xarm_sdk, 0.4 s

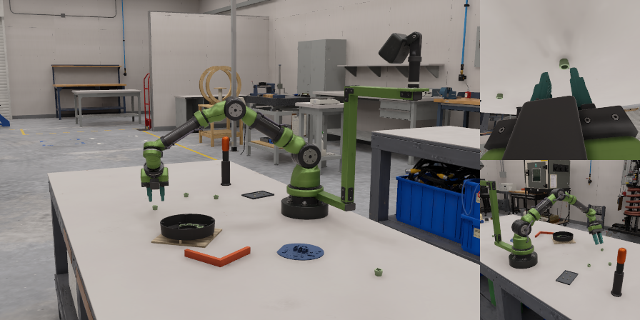R 484 -240 57, -16 -48 -86, 96 -29 -2, 33. Camera 933 1552 513, -39 -90 -17, -92 40 0
arm.set_servo_cartesian([484.0, -240.1, 56.5, -178.7, 30.4, 74.0])
arm.set_gripper_position(297)

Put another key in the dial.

arm.set_servo_cartesian([485.7, -269.8, 43.7, -179.7, 31.9, 69.0])
